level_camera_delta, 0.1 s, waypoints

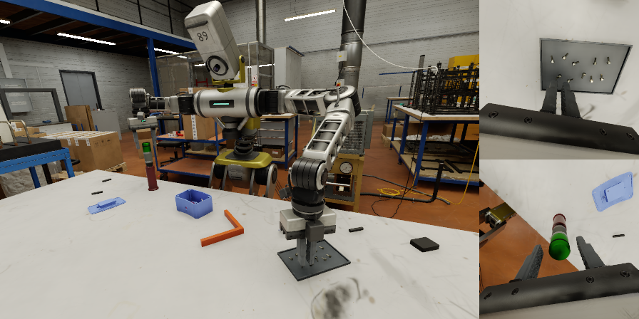R -421 194 966, 0 100 0, -82 0 -57, 60. L 137 372 434, 1 100 0, 99 -1 17, 9. Base. Camera 406, -1 28 96, 100 5 0

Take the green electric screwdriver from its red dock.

R500517500499499499500 L500500500500500500501 B500500500
